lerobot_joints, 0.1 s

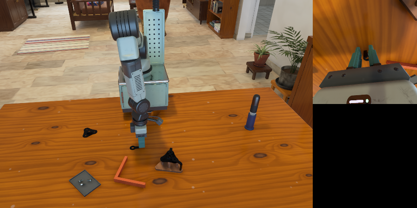R joints 8 52 8 133 59 -7 28, 321 -33 30, -1 0 -100, 100 0 -1, 24. Camera 1198 -44 817, -83 8 -55, 10 99 -1
{"j1.pos": 7.8, "j2.pos": 51.8, "j3.pos": 7.7, "j4.pos": 132.6, "j5.pos": 59.0, "j6.pos": -6.8, "j7.pos": 28.3, "grip.pos": 25}

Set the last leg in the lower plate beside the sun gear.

{"j1.pos": -10.2, "j2.pos": 54.0, "j3.pos": -0.3, "j4.pos": 130.6, "j5.pos": 85.1, "j6.pos": -14.8, "j7.pos": 15.7, "grip.pos": 25}
